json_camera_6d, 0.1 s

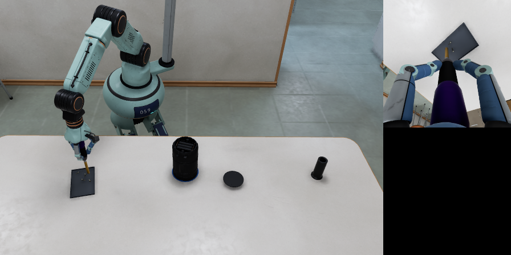R -425 100 1319, -3 76 65, -86 32 -41, 22, tips 0 -19 146, 17 11 146, -16 10 146. Base. Camera 1109, 1 -75 -66
{"arm": {"position": [-0.425, 0.100, 1.319], "rotation": [0.514, 0.569, -0.642, -0.857, 0.316, -0.406], "gripper": 0.022, "thumb": [0.000, -0.019, 0.146], "index": [0.017, 0.011, 0.146], "middle": [-0.016, 0.010, 0.146]}, "base": [0.000, 0.000, 0.000]}

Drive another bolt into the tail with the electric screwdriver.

{"arm": {"position": [-0.454, 0.113, 1.324], "rotation": [0.615, 0.527, -0.587, -0.788, 0.378, -0.486], "gripper": 0.024, "thumb": [0.000, 0.013, 0.125], "index": [-0.020, -0.013, 0.113], "middle": [0.020, -0.011, 0.113]}, "base": [0.000, 0.000, 0.000]}
